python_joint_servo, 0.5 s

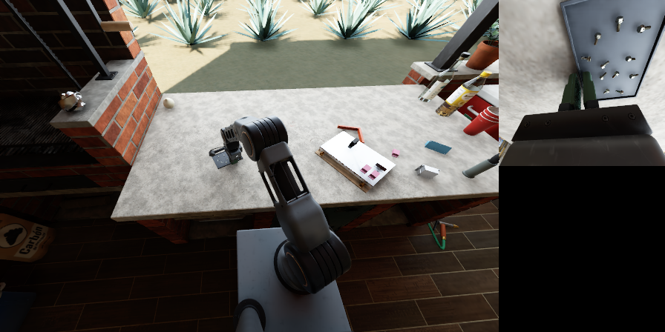R joints -23 55 80 0 46 -92, 560 207 18, 0 0 -100, 91 41 0, 8. Torso joints 458. Base. Head -4 54. Camera 13 162 716, 59 -4 -81, -7 -100 0
arm.servo_j([-0.394, 0.952, 1.390, 0.000, 0.801, -1.602])
arm.gripper.move(0.008)
torso.move(0.458)
base.move(0.000, 0.000, 0.000)
head.move(-0.069, 0.943)

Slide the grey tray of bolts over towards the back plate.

arm.servo_j([-0.394, 0.959, 1.385, 0.000, 0.798, -1.602])
arm.gripper.move(0.009)
head.move(-0.071, 0.943)
